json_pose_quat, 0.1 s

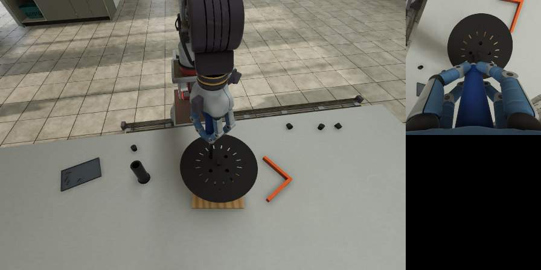R 938 -7 306, 2 -1 -100, 77 64 0, 8, tips 18 -11 145, 18 13 145, -18 6 145, -18 -5 146. Base. Camera 1235 -56 672, -62 6 -78, 13 99 -3
{"arm": {"position": [0.938, -0.007, 0.306], "rotation": [0.010, 0.422, 0.907, -0.002], "gripper": 0.008, "thumb": [0.018, -0.011, 0.145], "index": [0.018, 0.013, 0.145], "middle": [-0.018, 0.006, 0.145], "ring": [-0.018, -0.005, 0.146]}, "base": [0.000, 0.000, 0.000]}

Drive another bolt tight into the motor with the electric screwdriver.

{"arm": {"position": [0.927, -0.006, 0.304], "rotation": [0.013, 0.422, 0.907, 0.001], "gripper": 0.000, "thumb": [0.017, 0.006, 0.136], "index": [0.024, -0.014, 0.129], "middle": [-0.012, -0.012, 0.135], "ring": [-0.012, 0.015, 0.134]}}
